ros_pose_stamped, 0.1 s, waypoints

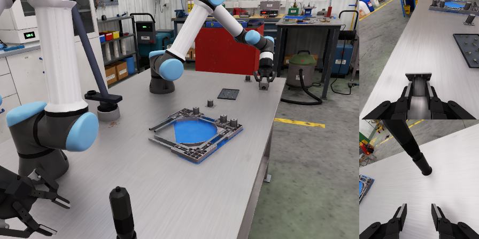R 368 -634 877, 52 41 -75, 8 -90 -43, 48. L 607 621 786, 10 -70 -71, -99 -12 -2, 27. Camera 791 -895 1283, -39 81 -43, 91 41 -4
right_pose: {position: {x: 0.3679, y: -0.6340, z: 0.8769}, orientation: {x: -0.935, y: 0.023, z: -0.273, w: 0.224}}
right_gripper: {position: 0.0484}
left_pose: {position: {x: 0.6072, y: 0.6208, z: 0.7856}, orientation: {x: 0.691, y: -0.614, z: 0.290, w: 0.246}}
left_gripper: {position: 0.0273}

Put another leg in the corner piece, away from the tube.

right_pose: {position: {x: 0.3463, y: -0.7316, z: 0.8769}, orientation: {x: -0.934, y: -0.100, z: -0.311, w: 0.141}}
right_gripper: {position: 0.0452}
left_pose: {position: {x: 0.6072, y: 0.6200, z: 0.7865}, orientation: {x: 0.691, y: -0.613, z: 0.291, w: 0.249}}
left_gripper: {position: 0.0142}
